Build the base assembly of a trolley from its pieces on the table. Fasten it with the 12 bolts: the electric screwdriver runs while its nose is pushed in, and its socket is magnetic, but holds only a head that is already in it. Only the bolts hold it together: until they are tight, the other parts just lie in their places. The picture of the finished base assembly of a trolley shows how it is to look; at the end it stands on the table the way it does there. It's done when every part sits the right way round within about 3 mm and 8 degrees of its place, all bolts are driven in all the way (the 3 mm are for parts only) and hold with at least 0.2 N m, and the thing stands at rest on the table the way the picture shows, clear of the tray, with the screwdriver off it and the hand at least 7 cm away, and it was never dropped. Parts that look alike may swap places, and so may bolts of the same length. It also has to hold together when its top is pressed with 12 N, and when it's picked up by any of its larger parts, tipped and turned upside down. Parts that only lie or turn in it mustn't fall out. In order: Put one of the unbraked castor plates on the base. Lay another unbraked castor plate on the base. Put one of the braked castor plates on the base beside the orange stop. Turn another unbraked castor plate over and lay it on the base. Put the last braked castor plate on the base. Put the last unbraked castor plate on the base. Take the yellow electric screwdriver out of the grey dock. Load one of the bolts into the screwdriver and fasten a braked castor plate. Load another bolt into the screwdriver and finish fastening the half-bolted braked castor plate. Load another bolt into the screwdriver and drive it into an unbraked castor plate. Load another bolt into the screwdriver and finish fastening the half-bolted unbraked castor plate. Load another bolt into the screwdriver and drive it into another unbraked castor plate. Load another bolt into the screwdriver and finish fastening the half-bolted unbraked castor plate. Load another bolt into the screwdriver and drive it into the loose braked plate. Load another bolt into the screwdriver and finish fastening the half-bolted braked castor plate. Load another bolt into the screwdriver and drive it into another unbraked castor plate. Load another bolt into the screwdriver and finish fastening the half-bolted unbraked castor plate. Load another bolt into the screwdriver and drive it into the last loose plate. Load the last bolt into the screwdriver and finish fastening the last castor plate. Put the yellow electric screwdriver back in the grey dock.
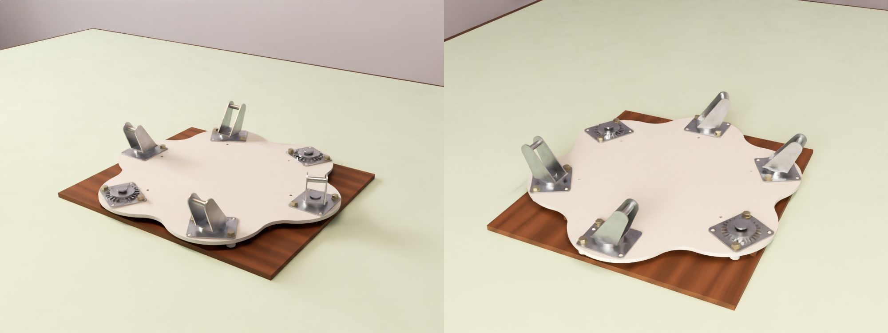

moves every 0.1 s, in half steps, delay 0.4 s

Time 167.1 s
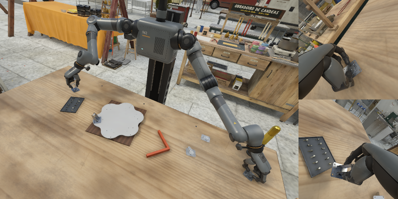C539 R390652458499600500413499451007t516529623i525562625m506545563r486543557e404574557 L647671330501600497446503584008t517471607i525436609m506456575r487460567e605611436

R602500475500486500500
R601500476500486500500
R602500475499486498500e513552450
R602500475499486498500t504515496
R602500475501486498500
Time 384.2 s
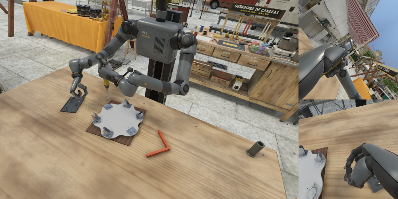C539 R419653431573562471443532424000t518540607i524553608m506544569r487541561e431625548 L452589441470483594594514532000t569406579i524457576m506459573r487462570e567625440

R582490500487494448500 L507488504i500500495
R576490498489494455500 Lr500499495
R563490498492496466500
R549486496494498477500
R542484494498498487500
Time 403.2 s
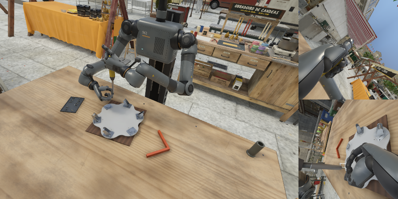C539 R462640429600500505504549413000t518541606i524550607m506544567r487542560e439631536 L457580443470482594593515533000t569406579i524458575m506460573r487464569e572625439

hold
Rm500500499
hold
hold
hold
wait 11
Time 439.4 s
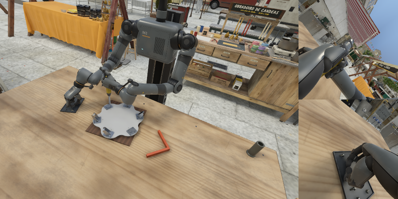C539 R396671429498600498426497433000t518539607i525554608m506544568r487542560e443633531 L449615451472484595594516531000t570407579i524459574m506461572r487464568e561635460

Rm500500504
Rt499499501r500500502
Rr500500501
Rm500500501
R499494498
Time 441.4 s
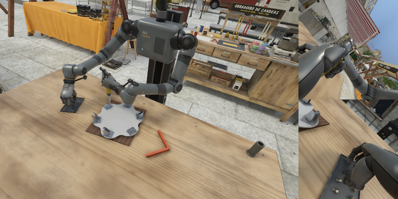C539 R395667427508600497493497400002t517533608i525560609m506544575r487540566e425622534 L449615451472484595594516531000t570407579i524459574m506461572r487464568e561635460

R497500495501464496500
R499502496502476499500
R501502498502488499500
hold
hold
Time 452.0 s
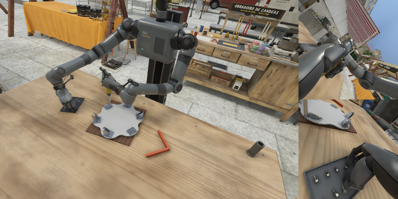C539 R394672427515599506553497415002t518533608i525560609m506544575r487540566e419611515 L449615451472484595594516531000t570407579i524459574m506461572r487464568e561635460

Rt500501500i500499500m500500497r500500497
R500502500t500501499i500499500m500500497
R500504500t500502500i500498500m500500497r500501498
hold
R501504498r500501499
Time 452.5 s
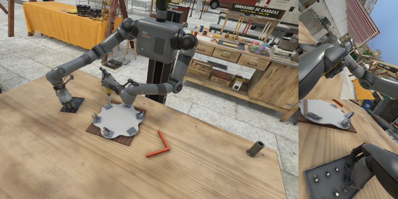C539 R394672427515599506553497415000t518537607i525556607m506544570r487540562e419611515 L449615451472484595594516531000t570407579i524459574m506461572r487464568e561635460

Rt500501500i500499500
Rm500501499
Rt500501500i500499500
hold
Rt500501500i500498499
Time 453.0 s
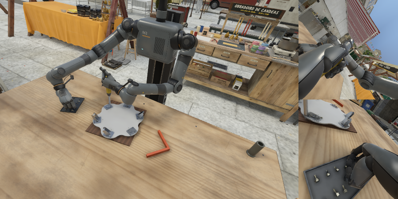C539 R394672427515599506553497415000t518539606i525554607m506544567r487541559e419611515 L449615451472484595594516531000t570407579i524459574m506461572r487464568e561635460

hold
hold
hold
Re512512493
hold
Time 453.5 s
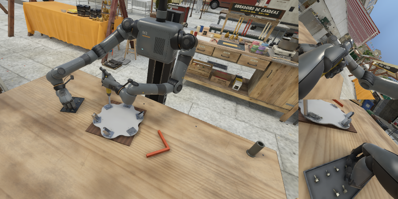C539 R394672427515599506553497415000t518539606i525554608m506545566r487542559e419611515 L449615451472484595594516531000t570407579i524459574m506461572r487464568e561635460

Rt500502500
R498498499t500504499i499496498
R498492499t501505498i500495497m500500499r500501498
R499488498t501504499m500500498
R499488498t501501500i500498499m500500499r500500499
R499492498m500499502r500499502
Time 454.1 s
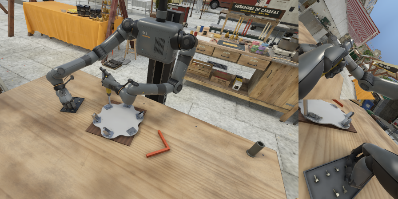C539 R394672427515599506553497415000t518539606i525554608m506545566r487542559e421613514 L449615451472484595594516531000t570407579i524459574m506461572r487464568e561635460

Rm500499503
Ri500497499r500500502
R500500500m500500502r500500502
Ri500497498
Rt501502499
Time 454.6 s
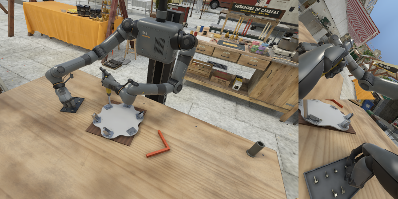C539 R394670427515599506553497415000t517540606i525553608m506544565r487542558e420612515 L449615451472484595594516531000t570407579i524459574m506461572r487464568e561635460

hold
hold
hold
hold
hold
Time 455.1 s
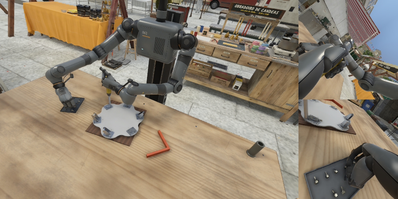C539 R394670427515599506553497415000t518540606i524553608m506544568r487541561e420613515 L449615451472484595594516531000t570407579i524459574m506461572r487464568e561635460

hold
Rt501502500
Ri500497498
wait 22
Ri500496498
hold
hold
hold
hold
hold
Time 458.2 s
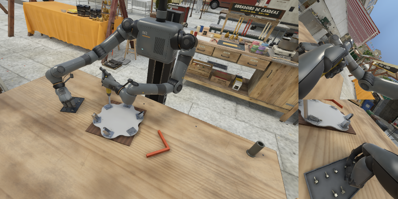C539 R394670427515599506553497415000t518540607i524553608m506544568r487541561e420612515 L449615451472484595594516531000t570407579i524459574m506461572r487464568e561635460

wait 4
R499496498 L501510496
R501480498 L501502496e506498495
R506462500505504497500 L501490496e511496485
R523452501516516490500 L501474498e514492475
R540452500526526483500 L501454498i500500495e518486462
R551464503532530476500 L502428501e521478446
R556476502534532471500 L507414498
R554484502533534468500 L516408488e516480461
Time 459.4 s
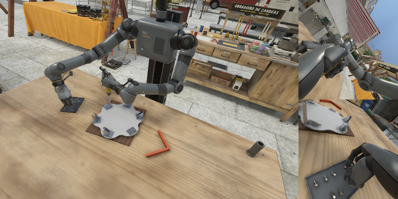C539 R395664427517598508550499413000t518540607i524553609m506544568r487541561e419612516 L449614450471483594594515531000t570407579i524459574m506461572r487464568e562635458

R552488501531534468500 L525410478
R553492504527534466500 L530422476498498501500
R553490504524534463500 L530438478
R553490506522534461500i500496497 L521458486
R552492508519534460500 L512476493
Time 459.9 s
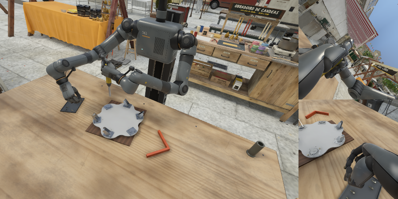C539 R410655427545585527524518405000t518540607i524553609m506544568r487541561e420613516 L451593448471483594594515531000t570407579i524459574m506461572r487464568e567630447

R552492508517536459500 L506488495
R552492508513536458500
R554492508510534455500
R556492509507534456500 L501500502
R555492511505534457500
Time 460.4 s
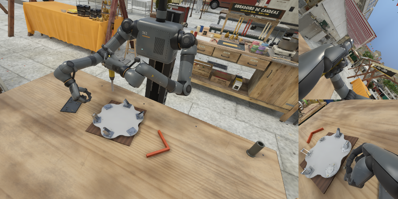C539 R428652429583553520500535406000t518540607i524553608m506544568r487541561e427622523 L457580444471483594593516532000t570407579i524459574m506461572r487465568e570626441

R557494511501534456500
R556494509498530460500
R553492506496526465500
R548488502497520474500
R542486498497514482500
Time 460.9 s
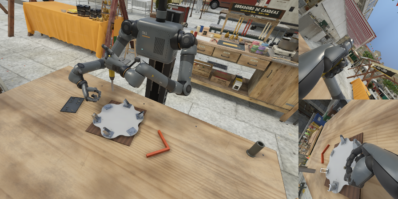C539 R442648430598518494487543411000t518540607i524553608m506544568r487541561e438631533 L457580444471483594593516532000t570407579i524459574m506461572r487465568e570627441

R539482495497508489500
R535480494498504493500
R531480495
R522484496
R513492500
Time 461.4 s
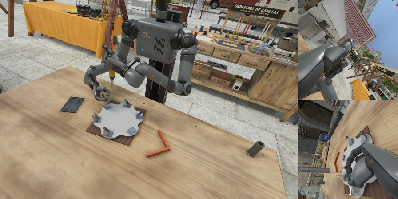C539 R455644430596492475481545413000t518540607i524553608m506544568r487541561e455638544 L457580444471483594593516532000t570407579i524459574m506461572r487465568e570627441

R504498499
hold
hold
hold
hold
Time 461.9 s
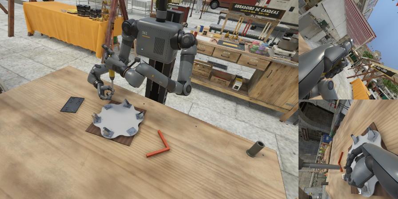C539 R461640429596490474481545413000t518540607i524553608m506544568r487541561e459638545 L457580444471483594593516532000t570407579i524459574m506461572r487465568e570627441

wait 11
R500498500499492502500
R501496498501482502500
R501496496499474502500
R501496496499472502500
R501494496499470502500
R501494498500470500500
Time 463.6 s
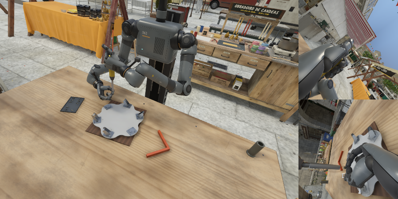C539 R461640429597490478484545412000t518540607i524553608m506544568r487541561e458638544 L457580444471483594593516532000t570407579i524459574m506461572r487465568e570627441

R499492498500474500500
R501494498500478500500
R500496500499480502500
R500496500499484502500
hold
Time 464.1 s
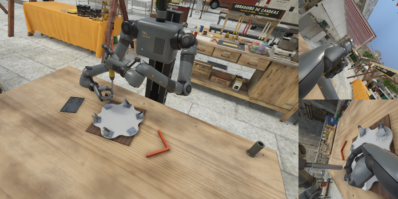C539 R461639429599491507510544411000t518540607i524553608m506544568r487541561e446635531 L457580444471483594593516532000t570407579i524459574m506461572r487465568e570627441

R502500501500498500500
hold
hold
hold
hold
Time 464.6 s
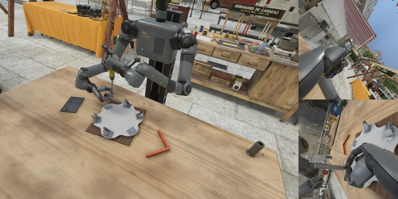C539 R461638429598492518520544413000t518540607i524553608m506544568r487541561e443633526 L457580444471483594593516532000t570407579i524459574m506461572r487465568e570627441

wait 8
R502496501
R502494501501500498500
R502494501
hold
R499496502
hold
R498496501 Lm500499494
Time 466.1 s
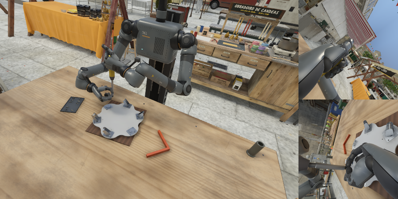C539 R462638429598491518520545413000t518540607i524553608m506544568r487541561e443633526 L457580444471483594593516532000t570407579i524459574m506461572r487465568e570627441

hold
R496498501
hold
R498498501
R498500501 Li500500495
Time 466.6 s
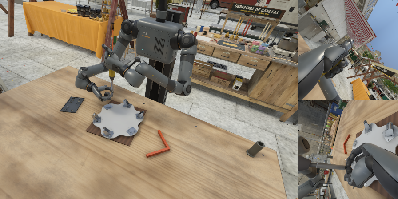C539 R461637429598491518520545413000t518540607i524553608m506544568r487541561e443633526 L457580444471483594593516532000t570407579i524459574m506461572r487465568e570627441

R500500500
R502500499
R505500497 L500498500499498498500
R506500500
R506500500 Lm500498494
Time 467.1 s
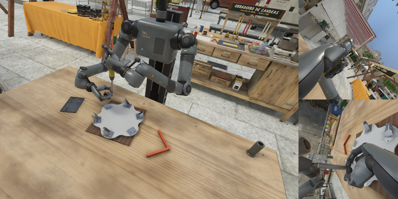C539 R460637429598491518520544413000t518540607i524553608m506544568r487541561e442632526 L457580444471483594593516532000t570407579i524460574m506461572r487465568e570627442

R506500500
R502500501
R498500501
R495498503
R498498501500498500500
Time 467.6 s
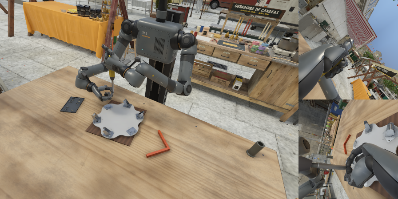C539 R462637429598491518520544413000t518540607i524553608m506544568r487541561e443633526 L457580444470483594593515533000t570407579i524460574m506461572r487465568e570627441

R500500500500492500500
R500500500500486500500
R501500498500484500500
R501498498500488500500
R499498502499500502500
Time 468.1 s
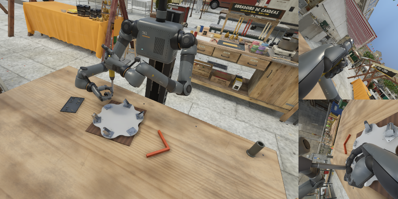C539 R461637429597491521523545413000t518540607i524553608m506544568r487541561e442632525 L457580444470483594593515533000t570407579i524460574m506461572r487465568e570627441

R499498502499510502500 L501498502
R499500502500516500500
R499500502500516500500
R501500502500516500500
R501500502500516500500
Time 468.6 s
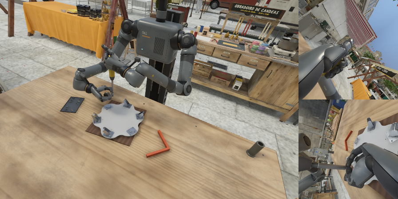C539 R461637429596491525526545415000t518540607i524553608m506544568r487541561e441631523 L457580444470483594593515533000t570407579i524460574m506461572r487465568e570627441

R501500502500516500500
R499498502500514500500
R499498502501508498500
R500498500
hold
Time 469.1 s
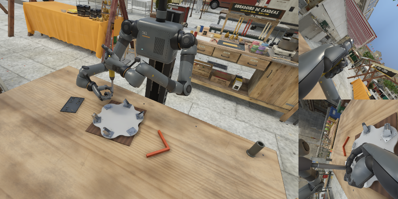C539 R461637429599491512514545412000t518540607i524553608m506544568r487541561e444633529 L457580444470483594593516533000t570407579i524460574m506461572r487465568e570627441

hold
R502500501
R502504501
R500506500
R499510502
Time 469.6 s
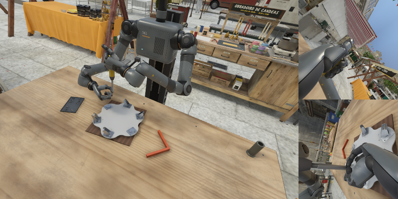C539 R461636429599490507510545411000t518540607i524553608m506544568r487541561e446635532 L457580444470483594593516533000t570407579i524460574m506461572r487465568e570627441

R499510502
R499510502
R500506500t500504498i500498499
R502506501t500504498i500498499m500500499r500500499
Rt501505498i500497499r500500498
R500498500t501505498i500496498m500500498
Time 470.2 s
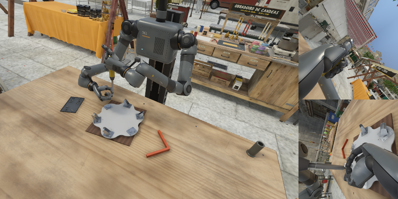C539 R461639429599490507510545411000t518540607i524551607m506544568r487541561e446635532 L457580444470483594593516533000t570407579i524460574m506461572r487465568e570627441

Rt501505498i500495498m500501498r500501498
Rt501506497i500495497m500501498r500501498
Ri500494497m500501498r500501498
Rm500500498
hold
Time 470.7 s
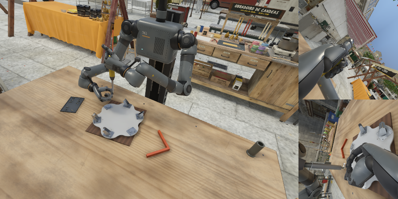C539 R461639429599490507510545411000t518542606i524551608m506544567r487541559e446635532 L457580444470483594593515533000t570407579i524460574m506461572r487465568e570627441

Rm500500499
hold
hold
Rr500500499
hold
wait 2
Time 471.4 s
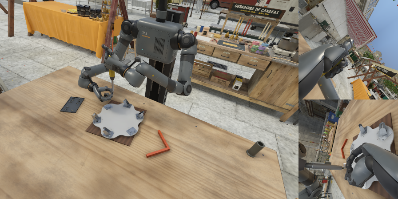C539 R461639429599490507510545411000t517542606i524551608m506545564r486543557e446635531 L457580444470483594593515533000t570407579i524460574m506461572r487465568e570627441

hold
hold
hold
hold
hold
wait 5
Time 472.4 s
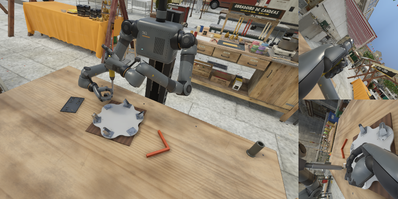C539 R461639429599490507510545411000t517542606i524551608m506545564r486543556e446635531 L457580444470483594593515533000t570407579i524460574m506461572r487465568e570627441

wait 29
Rt501503498i500497498m500500501r500500502
Rt500497500i500503500m500499505r500499505
Rt500492501i501508501m500499510r500497507
Rt500491501i501509501r500498508
Rt500494501m500500506
